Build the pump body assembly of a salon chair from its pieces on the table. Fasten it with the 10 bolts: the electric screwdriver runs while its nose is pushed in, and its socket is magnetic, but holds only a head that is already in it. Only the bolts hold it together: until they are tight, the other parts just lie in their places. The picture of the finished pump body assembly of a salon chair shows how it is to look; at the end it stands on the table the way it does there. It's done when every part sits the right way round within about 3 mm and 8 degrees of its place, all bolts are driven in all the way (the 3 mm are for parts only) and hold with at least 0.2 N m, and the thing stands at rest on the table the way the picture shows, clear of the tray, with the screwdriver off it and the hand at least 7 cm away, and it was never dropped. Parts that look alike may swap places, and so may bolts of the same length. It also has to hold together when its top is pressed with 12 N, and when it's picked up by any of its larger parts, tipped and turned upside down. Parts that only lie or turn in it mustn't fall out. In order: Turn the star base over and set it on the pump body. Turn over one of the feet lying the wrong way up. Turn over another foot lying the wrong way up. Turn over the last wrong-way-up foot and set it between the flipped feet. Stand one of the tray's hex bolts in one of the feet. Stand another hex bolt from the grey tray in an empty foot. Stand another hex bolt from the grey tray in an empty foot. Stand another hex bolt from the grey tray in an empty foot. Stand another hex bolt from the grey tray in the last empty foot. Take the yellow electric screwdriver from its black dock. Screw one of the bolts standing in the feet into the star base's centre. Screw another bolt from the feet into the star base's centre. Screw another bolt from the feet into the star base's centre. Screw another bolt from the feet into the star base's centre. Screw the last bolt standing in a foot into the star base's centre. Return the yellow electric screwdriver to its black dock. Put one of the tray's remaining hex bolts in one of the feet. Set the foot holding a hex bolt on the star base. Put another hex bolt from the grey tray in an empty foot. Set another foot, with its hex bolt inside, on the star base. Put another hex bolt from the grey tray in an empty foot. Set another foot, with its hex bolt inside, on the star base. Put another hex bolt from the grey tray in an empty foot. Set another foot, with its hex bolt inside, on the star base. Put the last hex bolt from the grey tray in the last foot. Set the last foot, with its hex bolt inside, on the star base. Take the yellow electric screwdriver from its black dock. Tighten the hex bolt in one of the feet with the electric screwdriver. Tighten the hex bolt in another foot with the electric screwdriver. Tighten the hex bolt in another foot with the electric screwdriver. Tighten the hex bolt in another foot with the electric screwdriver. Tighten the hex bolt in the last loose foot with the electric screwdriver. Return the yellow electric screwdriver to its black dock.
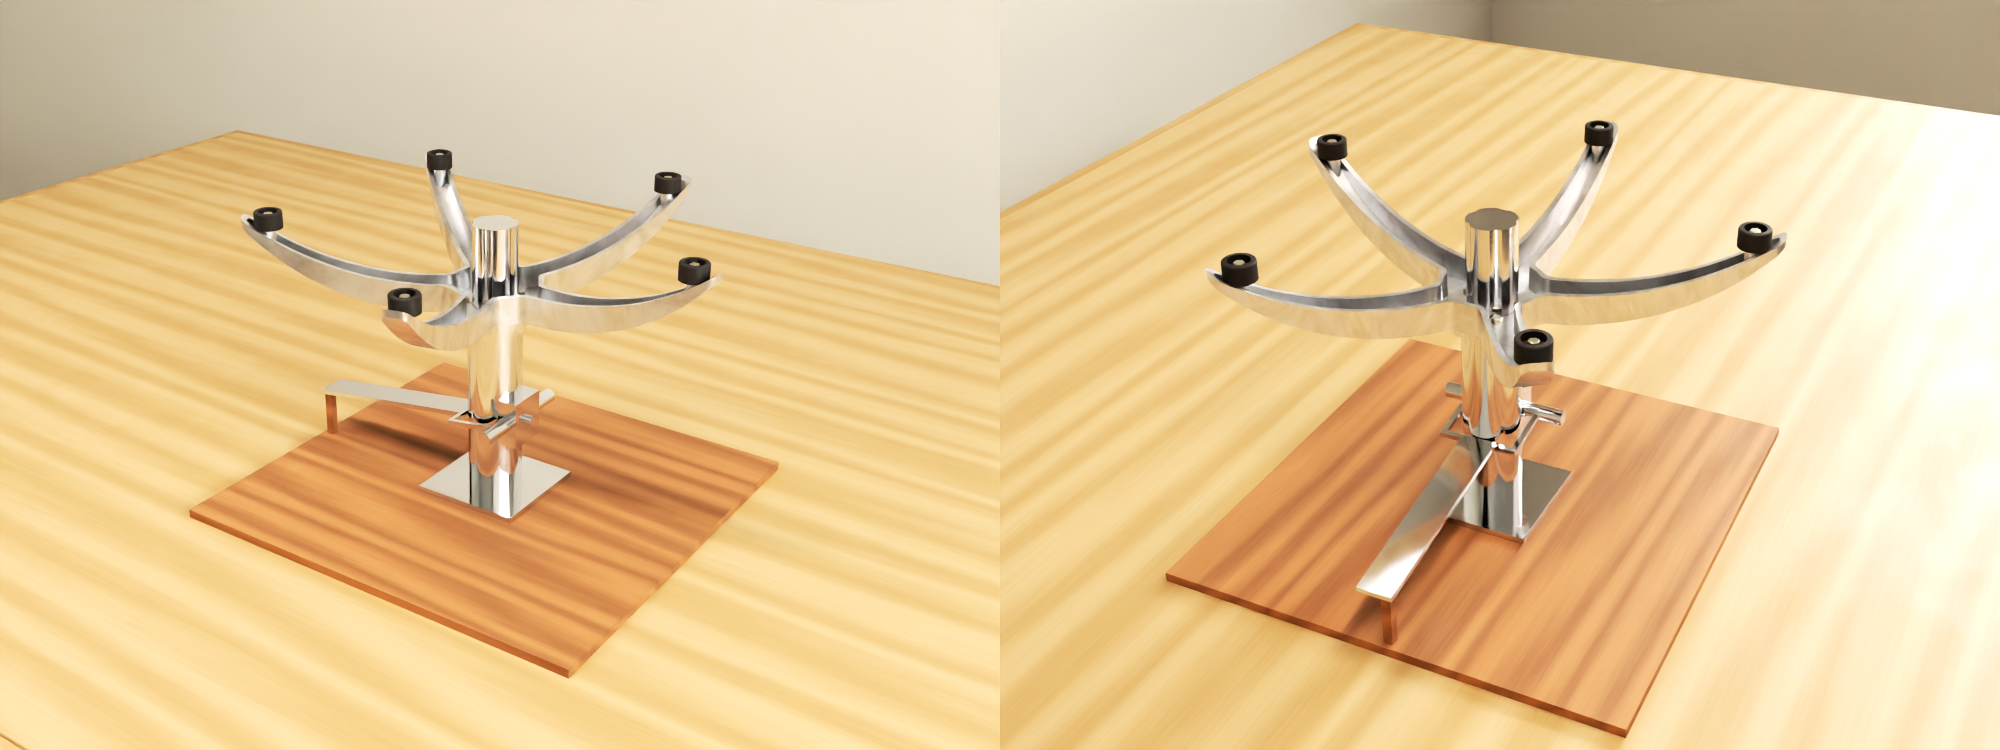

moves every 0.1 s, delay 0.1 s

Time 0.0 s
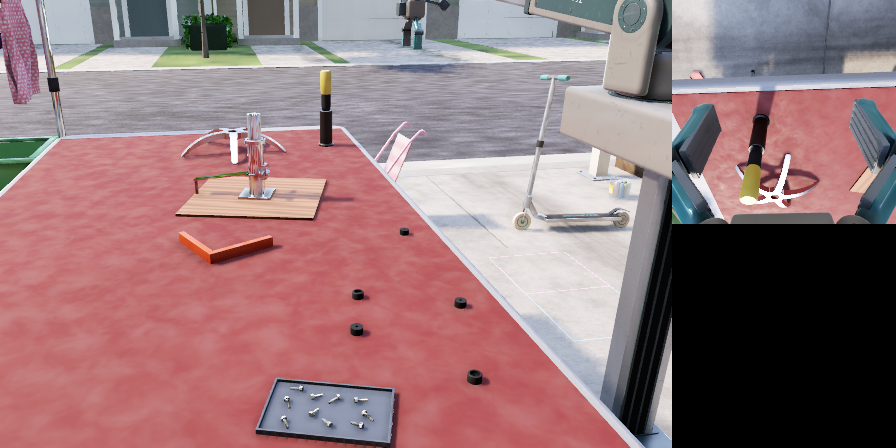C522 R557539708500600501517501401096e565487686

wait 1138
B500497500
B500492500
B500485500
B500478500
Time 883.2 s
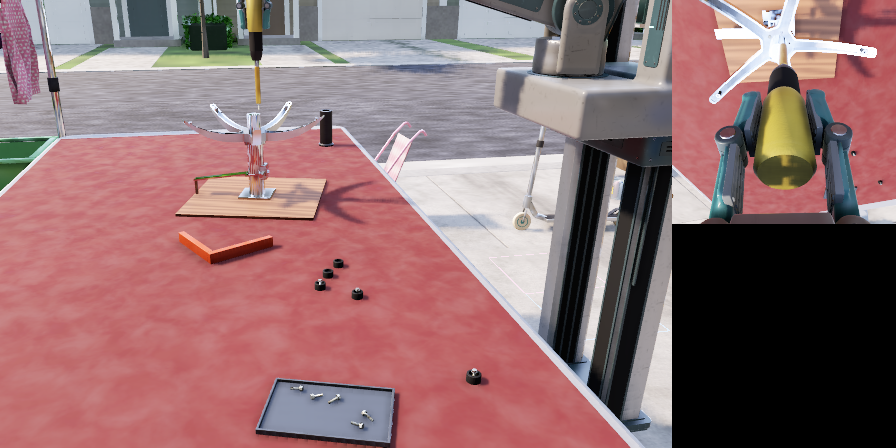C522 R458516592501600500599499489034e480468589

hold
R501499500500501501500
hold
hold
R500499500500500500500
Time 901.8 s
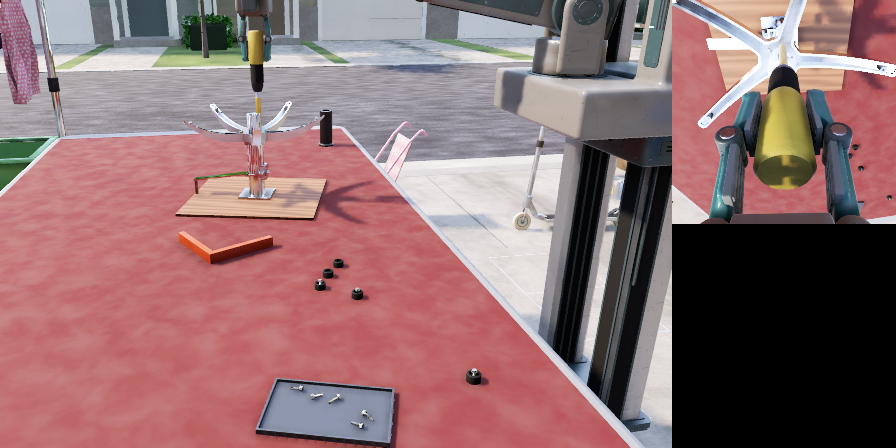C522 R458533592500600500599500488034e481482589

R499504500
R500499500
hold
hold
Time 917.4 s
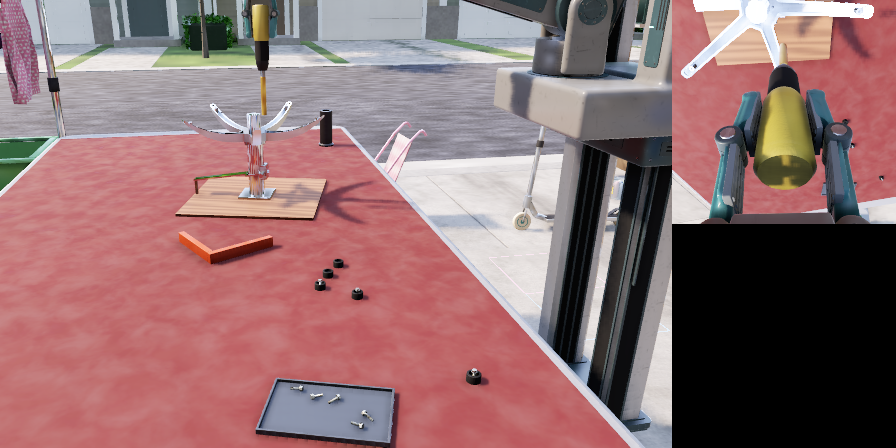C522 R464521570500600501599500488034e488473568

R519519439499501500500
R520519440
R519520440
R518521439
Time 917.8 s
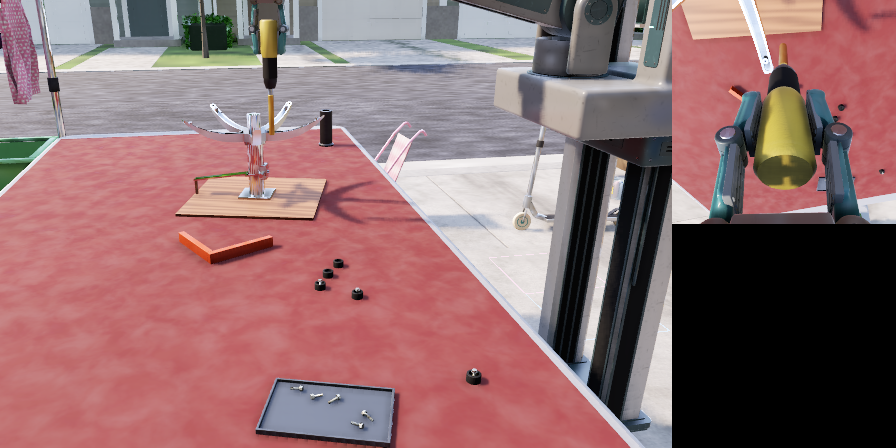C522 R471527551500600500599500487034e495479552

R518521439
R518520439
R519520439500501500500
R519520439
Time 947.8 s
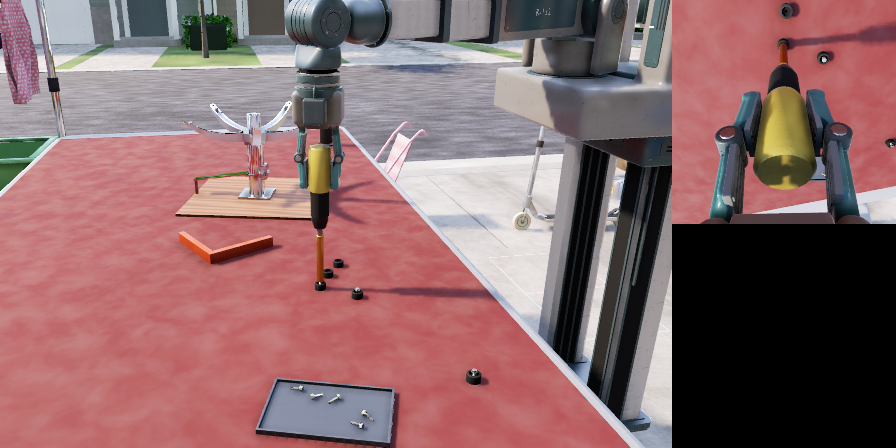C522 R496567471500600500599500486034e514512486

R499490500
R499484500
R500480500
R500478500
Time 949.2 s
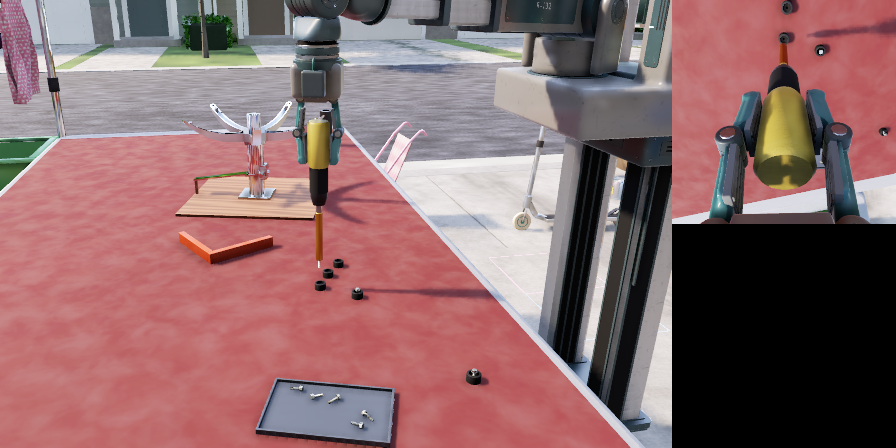C522 R495558471500600500599500486034e514503486

hold
hold
hold
hold
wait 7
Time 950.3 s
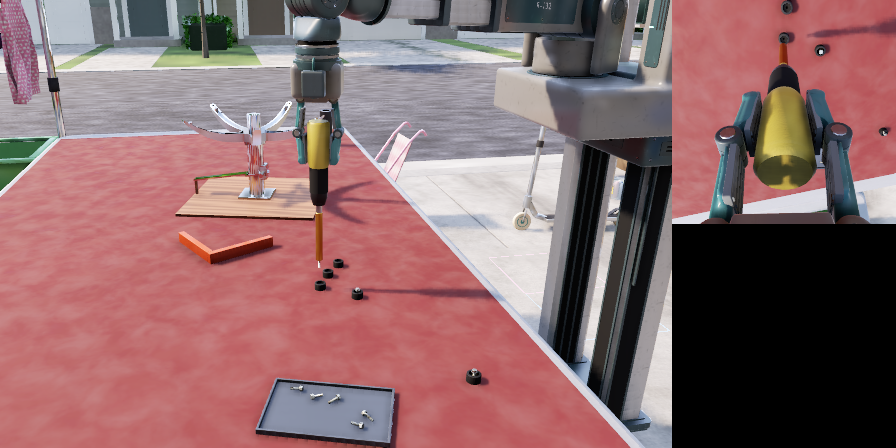C522 R495558471500600500599500486034e514503486

hold
hold
hold
hold
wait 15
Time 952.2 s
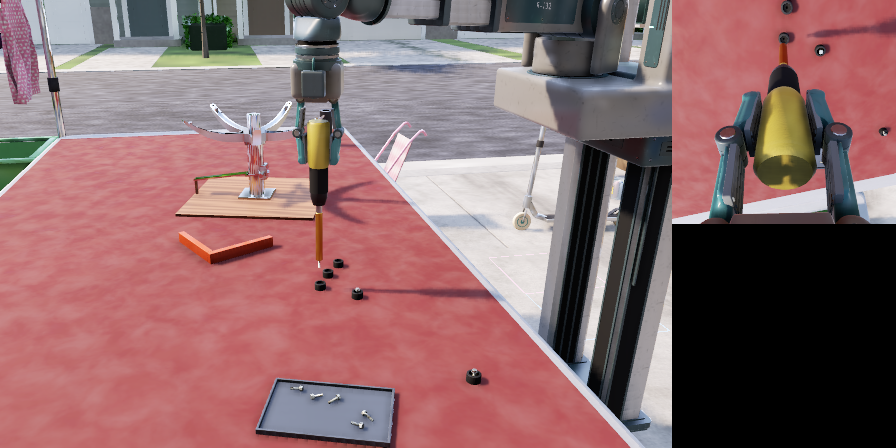C522 R495558471500600500599500486034e514503486

hold
hold
hold
hold
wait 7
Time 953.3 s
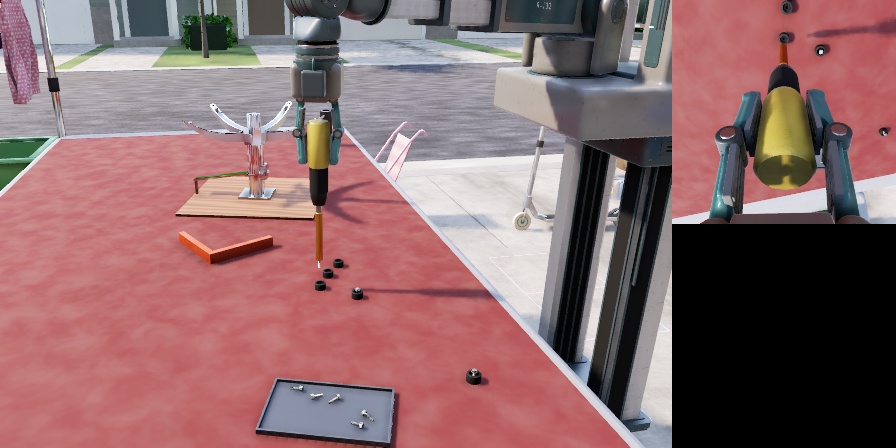C522 R495558471500600500599500486034e514503486

hold
hold
hold
hold
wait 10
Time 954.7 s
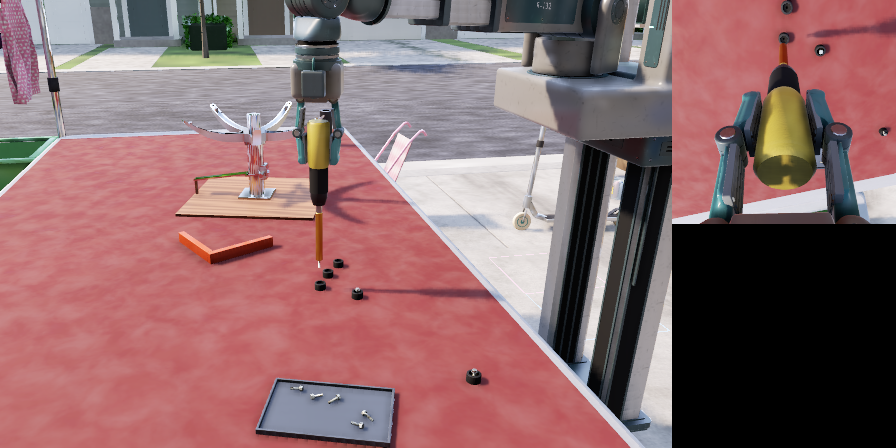C522 R495558471500600500599500486034e514503486

hold
hold
hold
hold
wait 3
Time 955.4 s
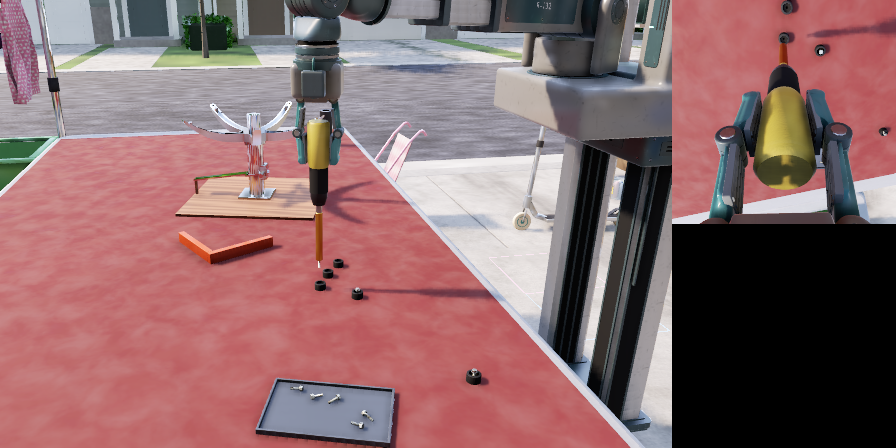C522 R495558471500600500599500486034e514503486

hold
hold
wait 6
R499495503500501500500
R497488509500502500500
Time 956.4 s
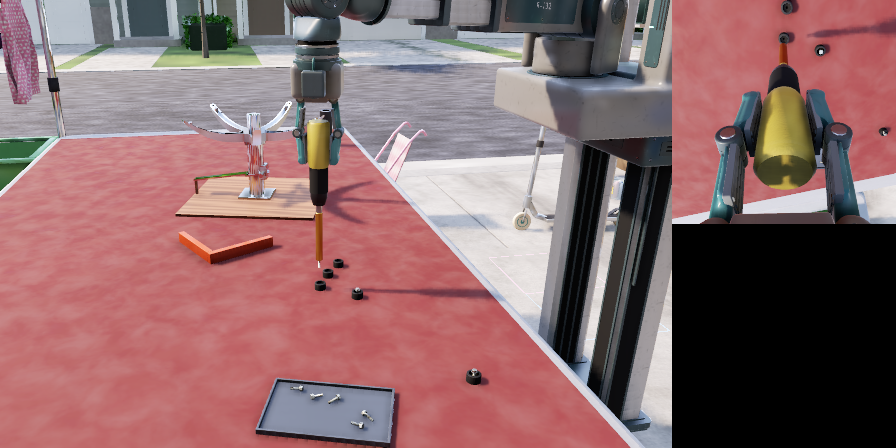C522 R495558471500600500599500486034e514503486

R494481520500504500500
R490477533500506500500
R486476546500509500500
R483476555500512500500
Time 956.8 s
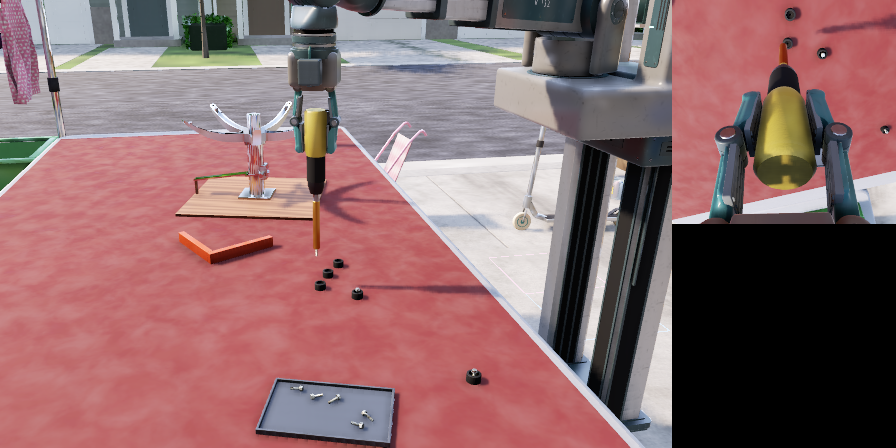C522 R493552477500600500598500481034e512498493

R482477560500515500500
R482477562500517500500
R483477562500519500500
R485476560501521501500
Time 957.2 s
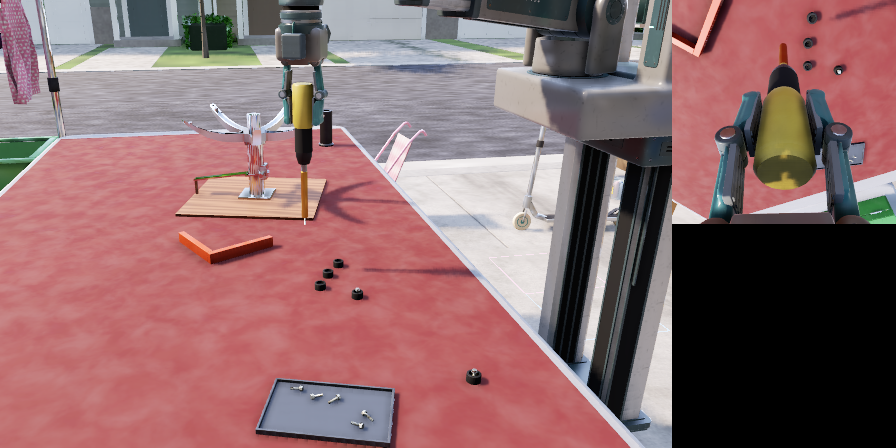C522 R488546493501600500595499468034e508494506

R486477561501522501500
R485478561501523500500
R486479562500523500500
R485480562500524500500
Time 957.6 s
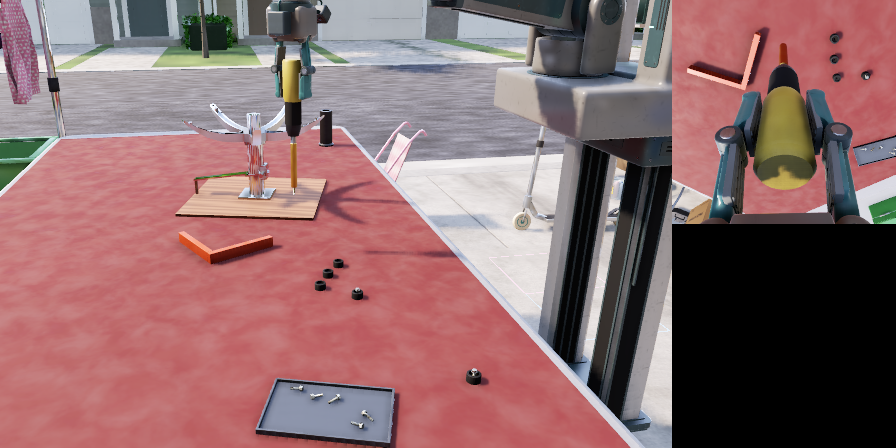C522 R482538515500600500583500444034e504486526

R485480562500524500500
R484480560501524500500
R483478560501524500500
R482478561501523500500
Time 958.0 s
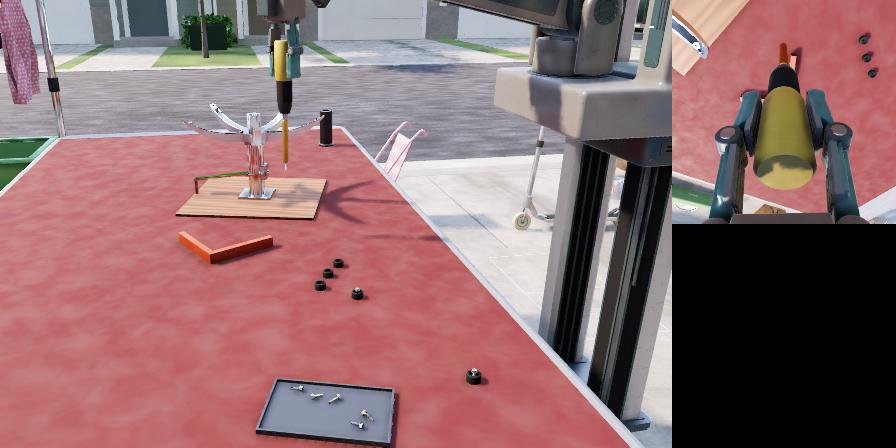C522 R478533532500600499568499427034e500482539

R482477564500523500500
R483477565500522500500
R483478565500521500500
R483479563501519500500
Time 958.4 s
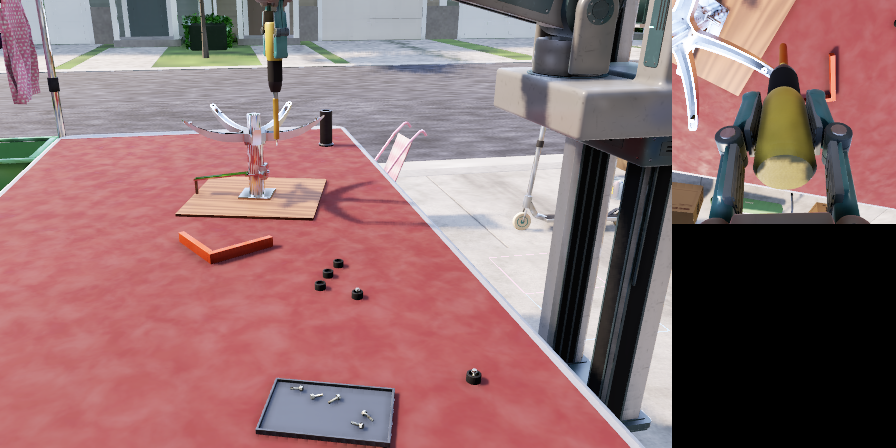C522 R471525554501600499545499410034e494475560

R483480561501517500500
R484481558501515500500
R485483552501512500500
R487486547500510500500
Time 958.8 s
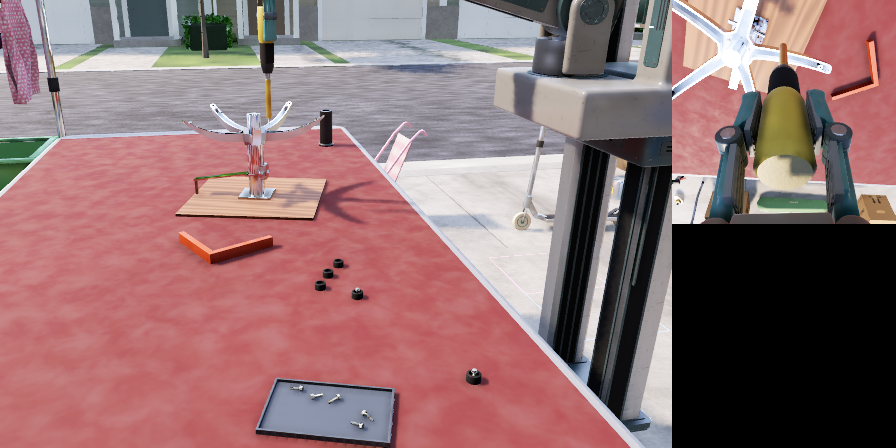C522 R465519573501600499527499404034e488470575

R489491538500507500500
R492497529
R494501517501502500500
hold
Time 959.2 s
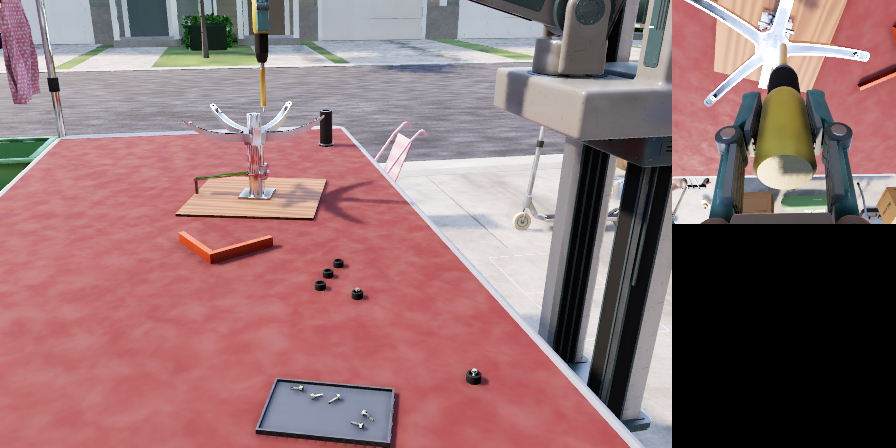C522 R462516584501600499520499402034e485468583

hold
hold
hold
hold
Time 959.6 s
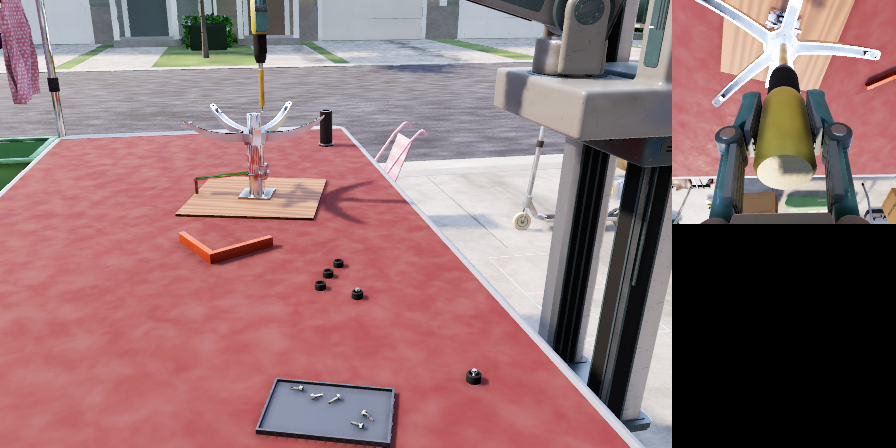C522 R461517586501600500519500402034e484468585

hold
hold
hold
hold
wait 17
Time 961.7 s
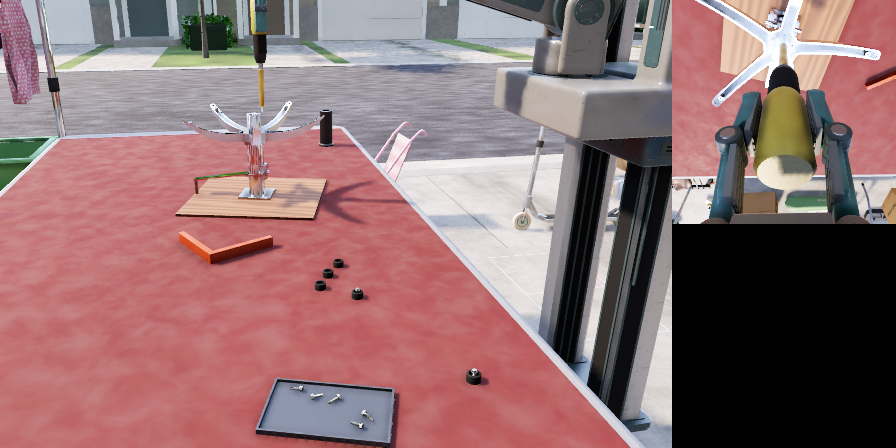C522 R461517586501600500519500402034e484468584

hold
hold
hold
hold
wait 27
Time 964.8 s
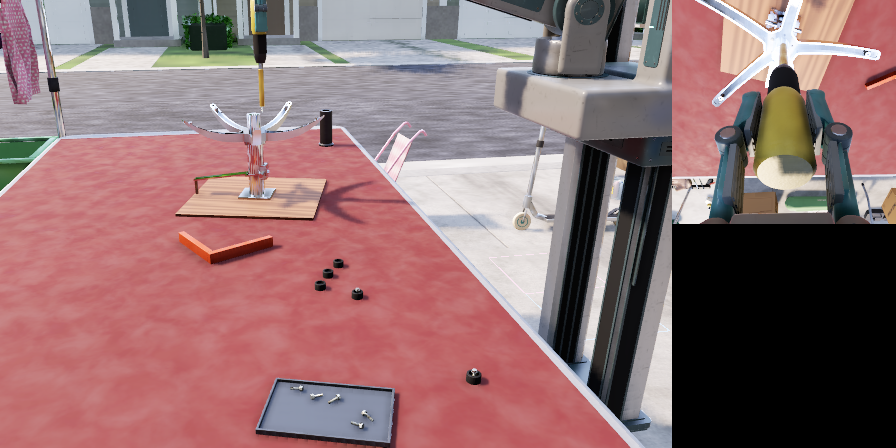C522 R461517586501600500519500402034e484468584

hold
hold
hold
hold
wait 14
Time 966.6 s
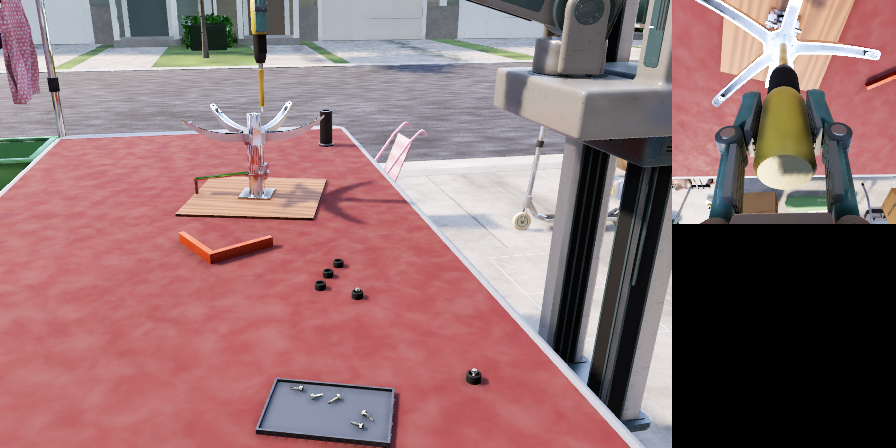C522 R461517586501600500519500402034e484468584

hold
hold
hold
hold
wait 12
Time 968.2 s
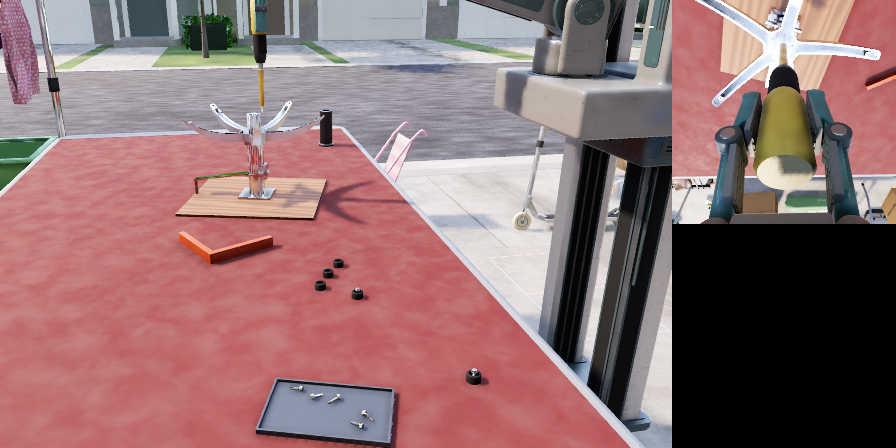C522 R461517586501600500519500402034e484468584

hold
R501502499
R501506497
R502513496
R501519497
R501524498
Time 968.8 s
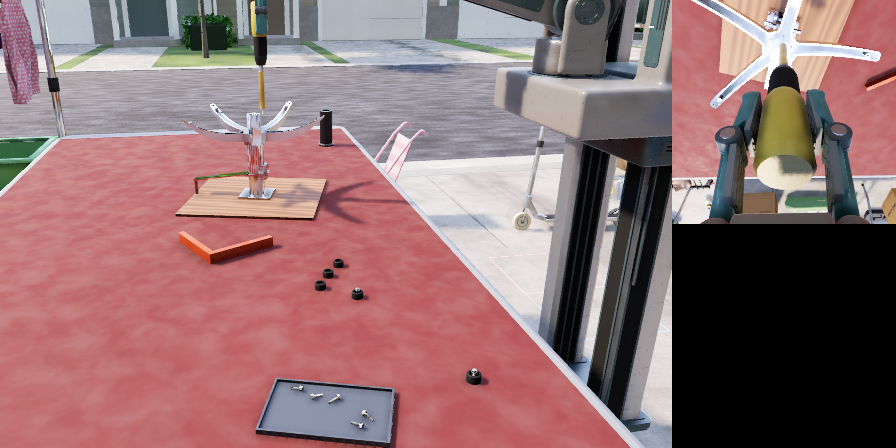C522 R461519585501600500519500402034e485472584

R500525500
R500522500
R499519500
R499513500
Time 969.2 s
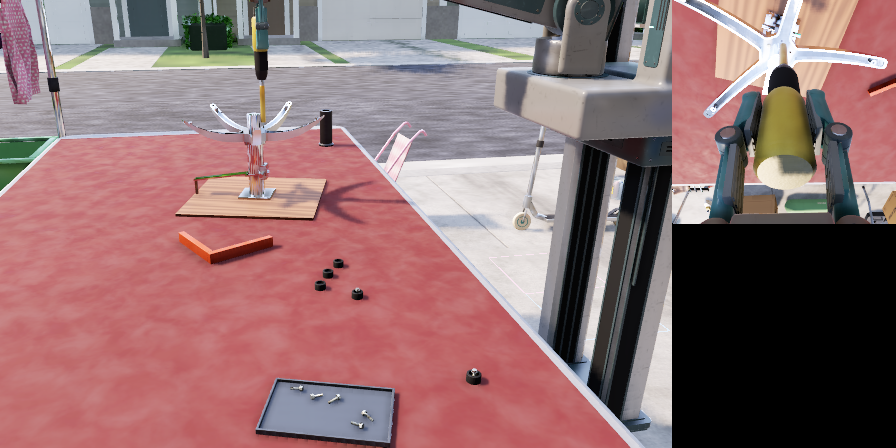C522 R461527585501600500519500402034e485477584

R499509500
hold
hold
hold
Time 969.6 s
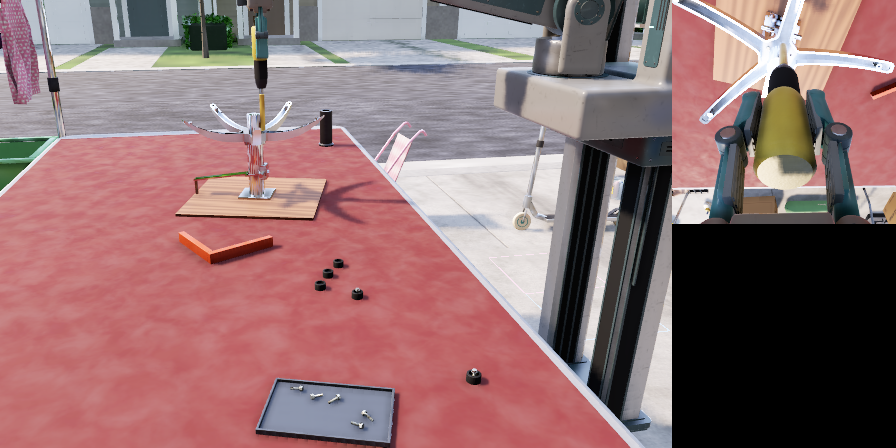C522 R461530585501600500519500402034e485480584

R500499500
hold
hold
hold
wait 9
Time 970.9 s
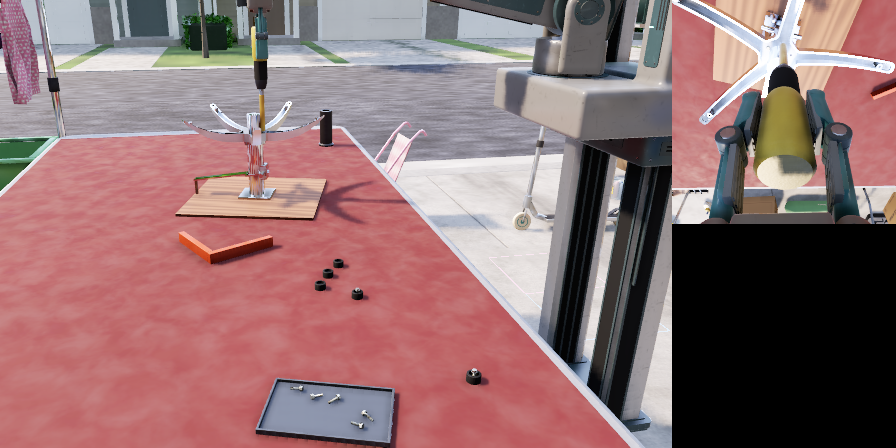C522 R461531585501600500519500402034e485480584

hold
hold
hold
hold
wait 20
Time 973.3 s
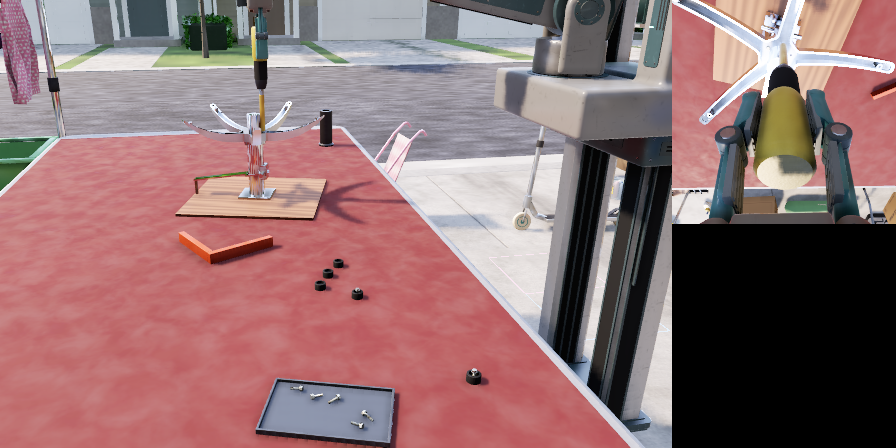C522 R461531585501600500519500402034e485480584

hold
hold
hold
hold
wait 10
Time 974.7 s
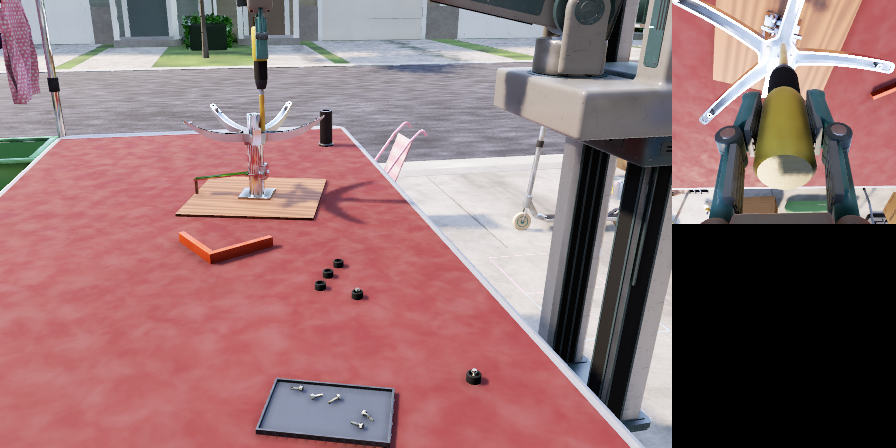C522 R461531585501600500519500402034e485480584

hold
hold
hold
hold
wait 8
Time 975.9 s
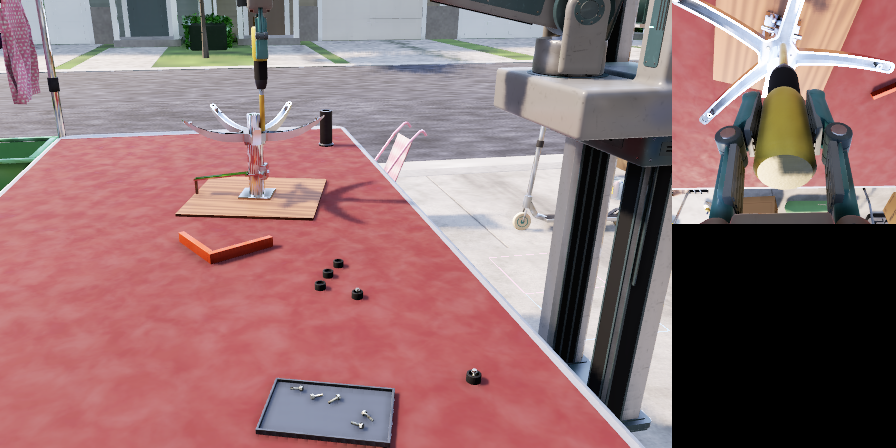C522 R461531585501600500519500402034e485480584

hold
hold
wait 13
R500499501
hold
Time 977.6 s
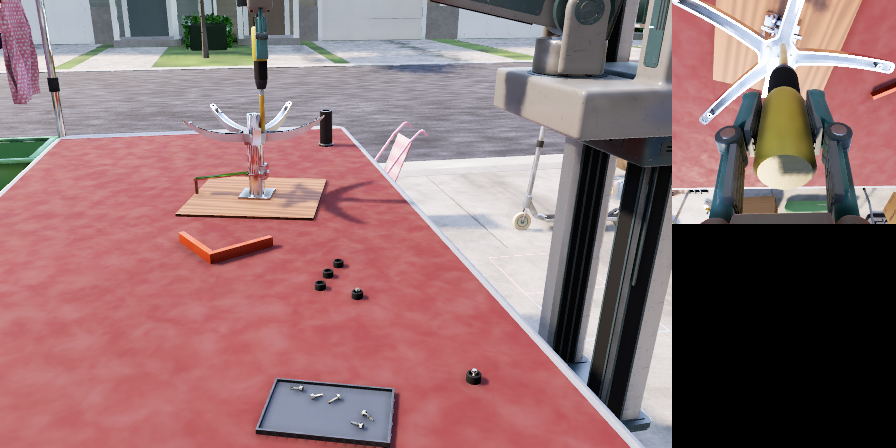C522 R461531585501600500519500402034e485480584

hold
hold
hold
hold
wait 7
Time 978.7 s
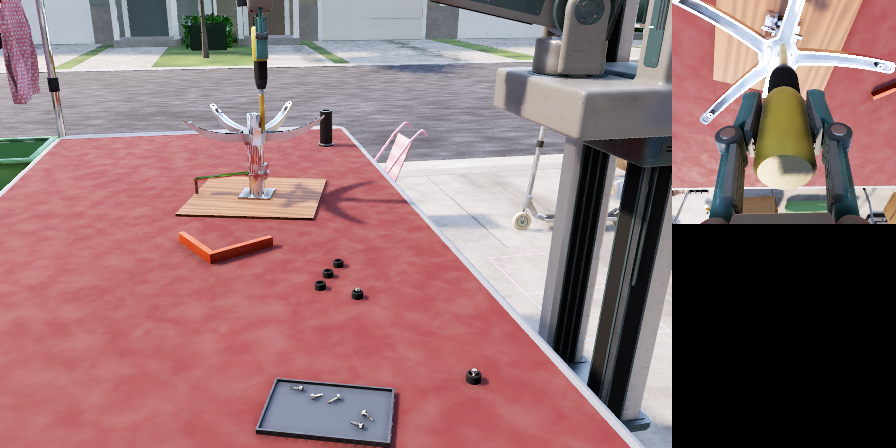C522 R461531586501600500519500402034e484480584

hold
hold
hold
hold
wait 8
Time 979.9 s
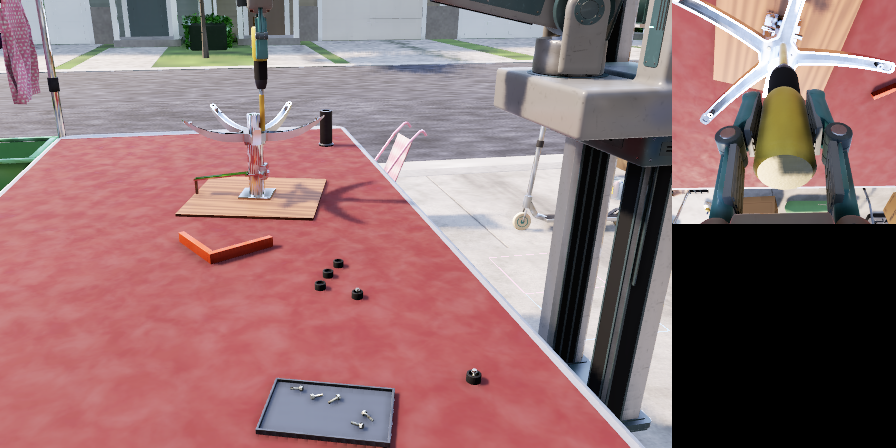C522 R461531586501600500519500402034e484480584

hold
hold
hold
hold
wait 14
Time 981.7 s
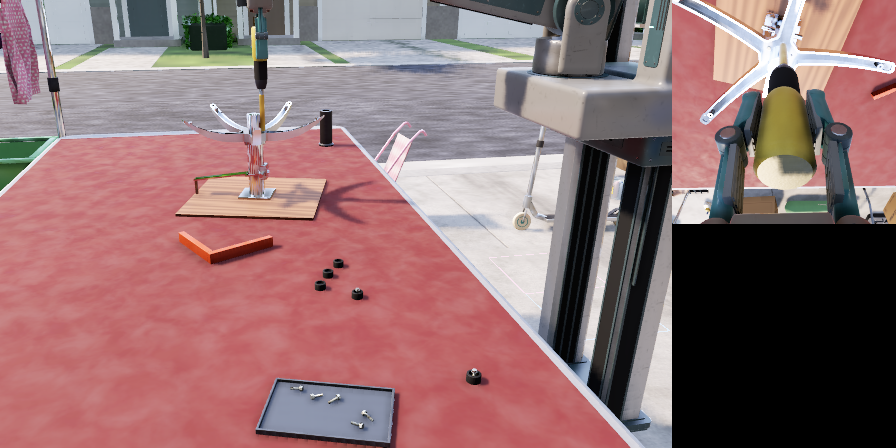C522 R461531586501600500519500402034e484480584

hold
hold
hold
hold
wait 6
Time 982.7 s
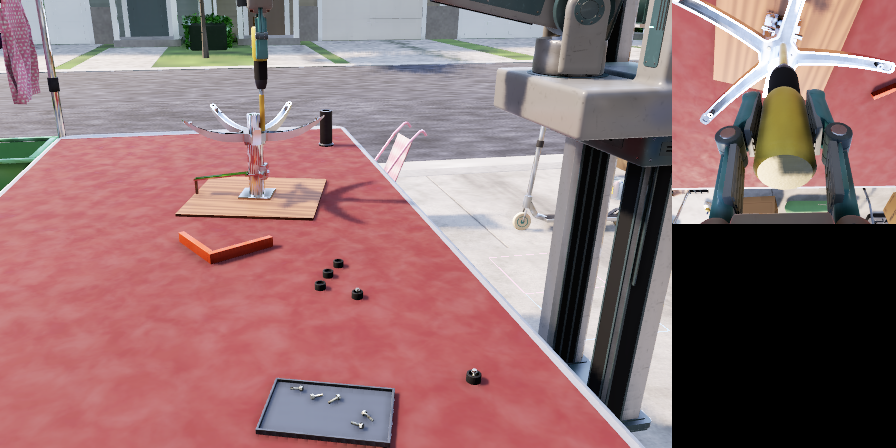C522 R461531586501600500519500402034e484480584

hold
hold
hold
hold
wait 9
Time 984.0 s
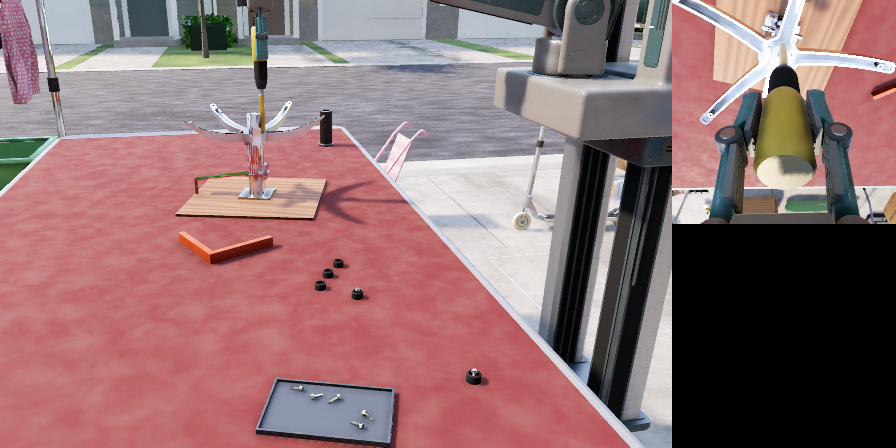C522 R461531586501600500519500402034e484480584

hold
hold
hold
hold
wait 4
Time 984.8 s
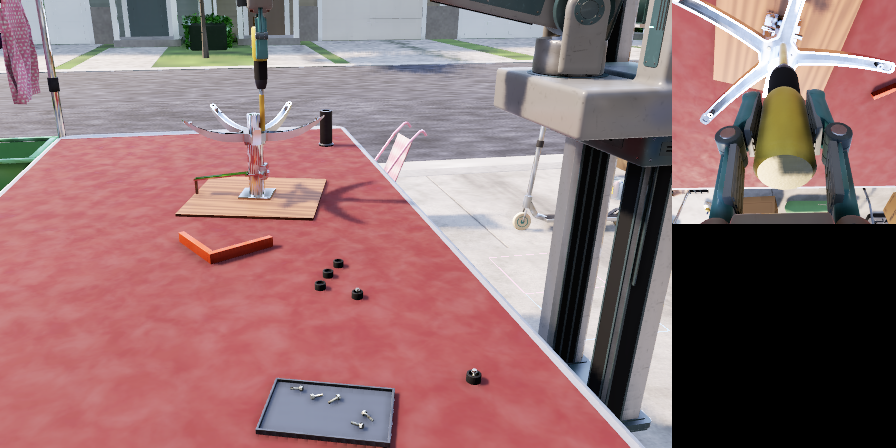C522 R461531586501600500519500402034e484480584

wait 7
R500500501
R500502501
R500503501
R500503500
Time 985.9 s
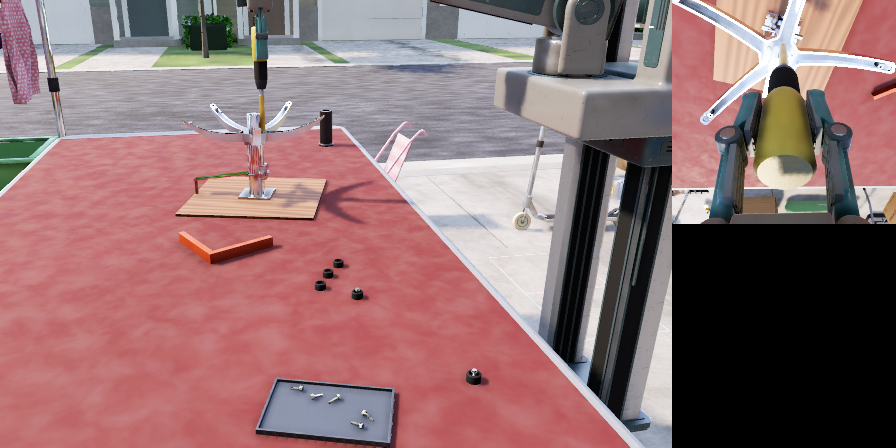C522 R461531586501600500519500402034e484481584

R500503500
R500504500
R500505500
R500506500
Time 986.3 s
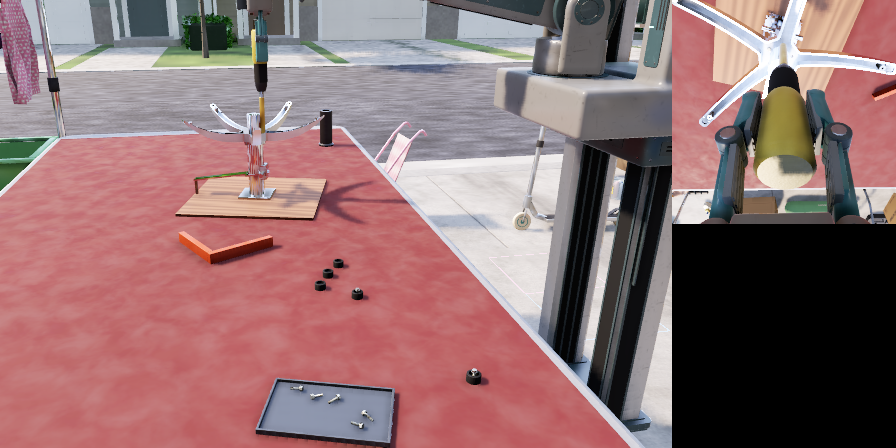C522 R461532586501600500519500402034e484482584

R500505500
R500504500
R500499500
hold
